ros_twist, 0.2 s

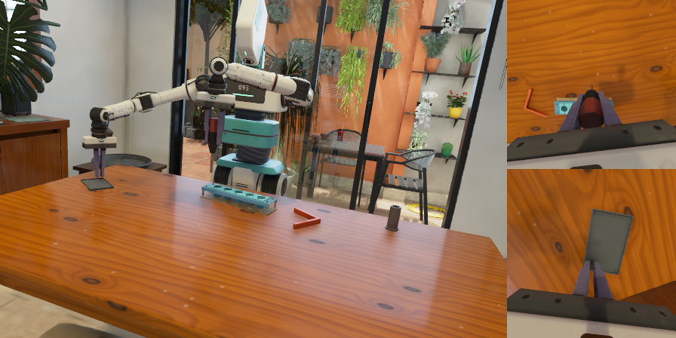R 458 -517 30, 0 1 -100, 86 -51 0, 10. L 518 49 270, -1 0 -100, 3 -100 0, 34. Base. Camera 1725 634 500, -92 -32 -23, -35 93 10

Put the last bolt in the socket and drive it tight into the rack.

right_twist: {linear: {x: 0.000, y: 0.011, z: -0.023}, angular: {x: 0.00, y: 0.00, z: -0.09}}
right_gripper: {position: 0.010}
left_twist: {linear: {x: 0.000, y: 0.000, z: 0.000}, angular: {x: 0.00, y: 0.00, z: 0.00}}
left_gripper: {position: 0.000}
cmd_vel: {linear: {x: 0.000, y: 0.000}, angular: {z: 0.00}}
